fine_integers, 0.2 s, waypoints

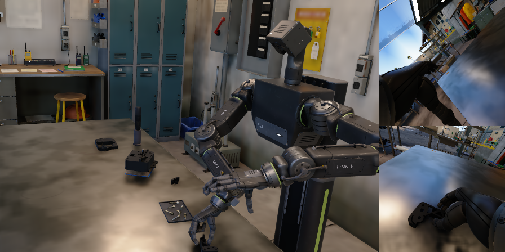R 495 189 17, 14 38 -91, 93 -37 -1, 27, tips 13 20 105, 20 61 105, 5 58 105, -9 34 56, -18 33 50. L 543 372 257, 39 -16 -90, -84 34 -43, 81, tips 12 28 93, 18 -106 93, 3 -106 95, -10 -106 92, -25 -102 73. Base. Camera 1020 1075 699, -43 -86 -28, -90 43 6
49465,18887,1747,-23691,-16017,-4938,2651,1254,2047,10468,1984,6068,10543,534,5849,10550,-868,3371,5579,-1765,3280,4990,54302,37201,25725,-15959,23614,-5298,8060,1218,2754,9288,1782,-10613,9323,328,-10633,9478,-1043,-10649,9178,-2483,-10227,7345,0,0,0

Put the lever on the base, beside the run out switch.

49466,18886,1756,-23692,-16023,-4932,1798,1255,2533,10468,1983,5572,10536,534,5261,10548,-873,3414,5559,-1753,3280,5002,54304,37213,25717,-15956,23615,-5280,8060,1209,2771,9277,1771,-10567,9376,288,-10687,9428,-1037,-10664,9169,-2445,-10278,7316,-9,-7,-1
